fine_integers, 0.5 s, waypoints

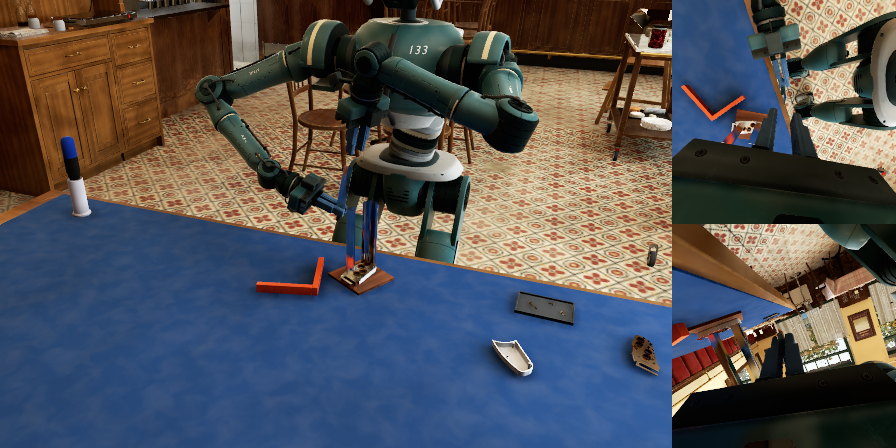R 270 -62 83, -3 95 -30, -99 2 17, 6. L 305 -12 266, -18 -22 -96, -90 44 6, 20. Base. Camera 1423 457 670, -81 -37 -44, -42 91 1
26987,-6175,8313,-13548,15649,11810,575,30524,-1211,26602,15265,-24256,1373,2000,0,0,0

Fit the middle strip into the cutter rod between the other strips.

26988,-6176,8318,-13549,15652,11808,478,29233,-2705,19873,15262,-24256,1369,2000,7,-13,0
